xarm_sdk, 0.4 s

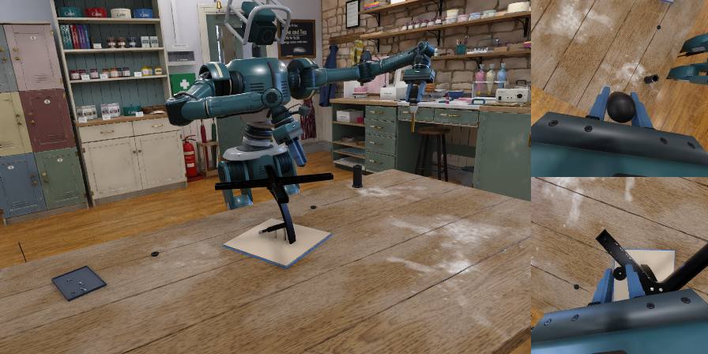R 540 -150 248, 33 23 -91, 57 -82 0, 23. L 428 490 374, 13 -42 -90, -96 -29 0, 34. Base. Camera 1445 -784 515, -84 47 -27, 50 86 -6
right.set_servo_cartesian([539.7, -150.4, 247.7, 180.0, -24.0, 34.8])
right.set_gripper_position(177)
left.set_servo_cartesian([427.8, 490.3, 374.5, 179.9, -26.0, -73.2])
left.set_gripper_position(265)
base.move(0.0, 0.0, 0.0)

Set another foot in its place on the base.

right.set_servo_cartesian([598.8, -219.5, 251.5, 180.1, -24.0, 25.0])
right.set_gripper_position(76)
left.set_servo_cartesian([427.8, 490.5, 375.5, 179.7, -26.0, -73.2])
left.set_gripper_position(0)
base.move(0.0, -0.3, 0.0)
